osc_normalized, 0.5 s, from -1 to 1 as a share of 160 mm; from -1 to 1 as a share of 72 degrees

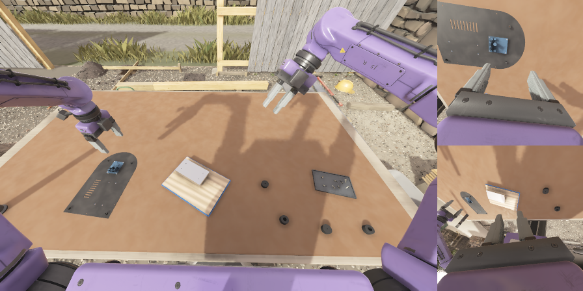R 525 -157 298, -23 48 -85, -28 -87 -42, 30. L 506 433 136, 0 0 -100, 99 -17 0, 80. Base. Camera 127 0 580, 64 2 -77, 2 -100 0

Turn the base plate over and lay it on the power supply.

[0.038, 0.160, 0.002, 0.001, 0.002, 0.034, 0.37, -0.133, 0.145, -0.004, 0.001, -0.002, 0.034, -0.70, 0.000, 0.000, 0.000]
